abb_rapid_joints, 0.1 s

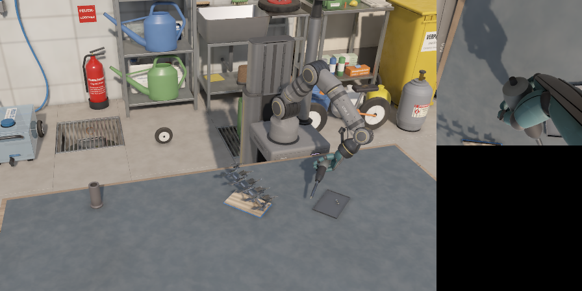R joints -14 29 6 99 -32 82 -42, 395 -10 853, -29 -93 -23, 1 24 -97, 0, tips 13 32 103, 17 45 104, 4 42 104. Torso joints 429. Base. Camera 1722 -810 1843, -82 25 -52, 28 96 1
MoveAbsJ [-14.2,28.9,5.5,99.1,-32.1,81.9,-41.9], vmax, fine, tool0;
g_MoveTo 0.0;
Set_thumb [12.7,31.9,103.1];
Set_index [17.2,44.8,103.7];
Set_middle [4.0,41.6,103.5];
Set_torso [428.6];
Set_base [0.0,0.0,0.0];

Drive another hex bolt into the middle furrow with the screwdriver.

MoveAbsJ [-13.8,27.4,5.4,100.3,-32.2,82.0,-42.4], vmax, fine, tool0;
Set_thumb [14.5,37.7,101.3];
Set_index [17.2,40.3,102.0];
Set_middle [3.4,40.5,103.3];
Set_base [0.0,0.2,0.0];
